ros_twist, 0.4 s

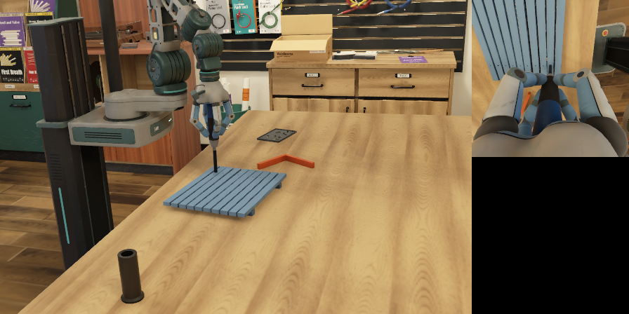R 411 -110 919, 0 -1 -100, -60 80 -1, 25, tips 0 -22 155, 21 0 155, 0 21 155, -22 0 155. Base. Camera 994 -1666 1400, -30 90 -32, 95 30 -5

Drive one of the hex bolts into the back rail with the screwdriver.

twist: {linear: {x: 0.001, y: 0.002, z: -0.001}, angular: {x: 0.00, y: 0.00, z: 0.00}}
gripper: {position: 0.010}
thumb: {thumb_x: 0.000, thumb_y: 0.000, thumb_z: 0.000}
index: {index_x: 0.000, index_y: 0.000, index_z: 0.000}
middle: {middle_x: 0.000, middle_y: 0.000, middle_z: 0.000}
ring: {ring_x: 0.000, ring_y: 0.000, ring_z: 0.000}
cmd_vel: {linear: {x: 0.000, y: 0.000}, angular: {z: 0.000}}
